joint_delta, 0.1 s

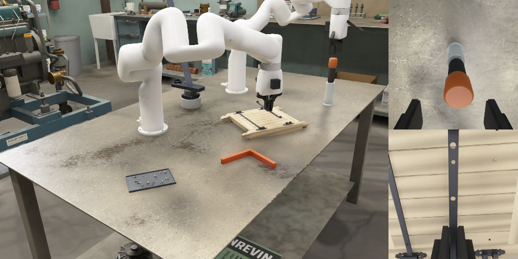R joints 147 -53 -97 118 -58 68 -69, 444 -32 100, 0 0 -100, 56 83 0, 6. L joints 106 -59 -75 100 -56 97 -149, 556 384 271, 0 0 -100, -2 -100 0, 62. Camera 1088 -1303 596, -58 71 -39, 78 62 -3

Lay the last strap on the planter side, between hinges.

R585488469455493501513495
